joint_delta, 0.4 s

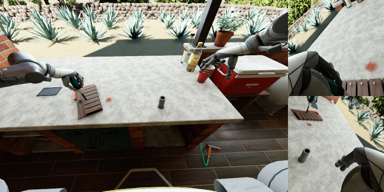R joints 122 101 -113 118 123 -51 -20, 539 -378 281, 0 0 -100, 64 77 0, 104, tips 9 -10 133, 26 112 135, 7 112 136, -11 43 71. L joints 64 93 -68 120 84 -40 14, 606 388 162, 4 2 -100, -85 53 -3, 25, tips 15 -29 133, 25 -67 134, 8 -73 135, -11 -67 131. Torso joints 613. Base. Camera 135 -3 552, 69 -3 -72, -4 -100 0

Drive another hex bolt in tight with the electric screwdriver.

R500501500500500500500499t500500501i500500500m500500500r500500499 L501501500501500499500485t492477492i498509497m499513494r500500500 B500500500
